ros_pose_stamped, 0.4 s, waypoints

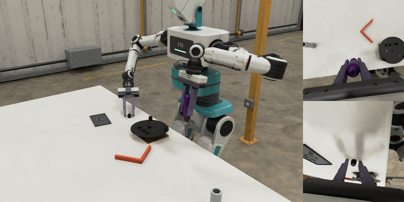R 368 -202 19, 33 63 -70, -88 47 0, 38. L 360 334 236, 17 0 -98, 5 -100 0, 33. Base. Camera 1081 1237 751, -48 -79 -38, -85 52 -2
right_pose: {position: {x: 0.3681, y: -0.2016, z: 0.0188}, orientation: {x: -0.476, y: 0.791, z: 0.200, w: 0.330}}
right_gripper: {position: 0.0378}
left_pose: {position: {x: 0.3598, y: 0.3341, z: 0.2355}, orientation: {x: -0.996, y: -0.024, z: -0.087, w: 0.000}}
left_gripper: {position: 0.0334}
base: {forward: 0.0000, left: 0.0000, turn_left: 0.000}

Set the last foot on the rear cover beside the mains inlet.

right_pose: {position: {x: 0.3677, y: -0.2020, z: 0.0190}, orientation: {x: -0.471, y: 0.792, z: 0.200, w: 0.333}}
right_gripper: {position: 0.0000}
left_pose: {position: {x: 0.3594, y: 0.3340, z: 0.2366}, orientation: {x: -0.996, y: -0.025, z: -0.089, w: -0.001}}
left_gripper: {position: 0.0231}
